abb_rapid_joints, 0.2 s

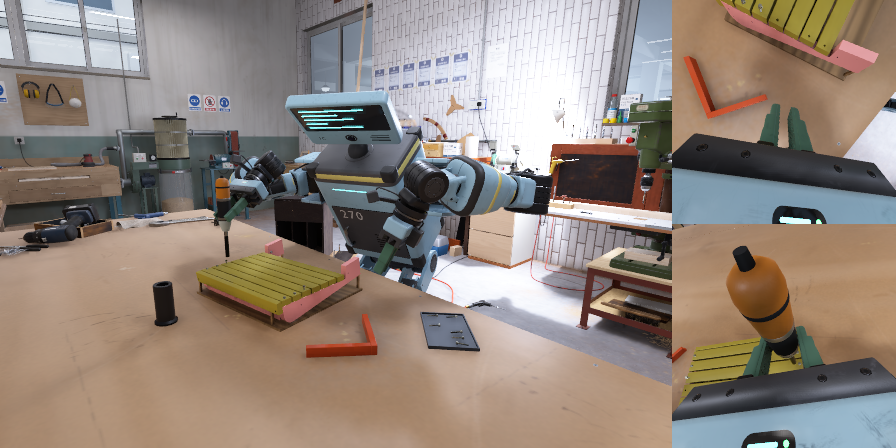R joints 114 27 -63 112 -147 97 66, 631 -105 958, 83 0 -56, 0 -100 0, 35. L joints 133 66 -88 99 -70 79 -48, 544 321 880, 12 -40 -91, -98 -18 -5, 13. Torso joints 266. Base. Camera 1240 719 1153, -78 -59 -22, -60 80 0
T_ROB_R: MoveAbsJ [114.0,27.3,-63.2,112.4,-147.2,97.0,66.0], vmax, fine, tool0;
T_ROB_R: g_MoveTo 34.7;
T_ROB_L: MoveAbsJ [132.7,66.0,-87.8,98.8,-70.0,79.3,-47.7], vmax, fine, tool0;
T_ROB_L: g_MoveTo 13.1;
Set_torso [266.4];
Set_base [0.0,0.0,0.0];

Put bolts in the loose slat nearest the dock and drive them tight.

T_ROB_R: MoveAbsJ [113.8,27.4,-63.2,112.7,-147.4,97.1,66.2], vmax, fine, tool0;
T_ROB_R: g_MoveTo 0.0;
T_ROB_L: MoveAbsJ [128.2,74.0,-85.6,99.4,-62.4,74.7,-55.6], vmax, fine, tool0;
